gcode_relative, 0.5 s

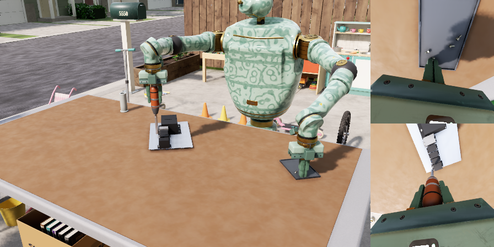R 666 -225 227, 1 1 -100, -50 86 0, 35. L 589 384 15, 0 0 -100, -57 82 0, 2. Base. Camera 1736 634 662, -77 -51 -37, -54 84 -3

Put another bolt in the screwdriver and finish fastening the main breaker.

T1 G91 G1 X0.0 Y0.0 Z0.0 A0.0 B0.0 C0.0 S0.0
T2 G91 G1 X-1.0 Y-14.4 Z22.2 A0.0 B-3.6 C-8.7 S0.1
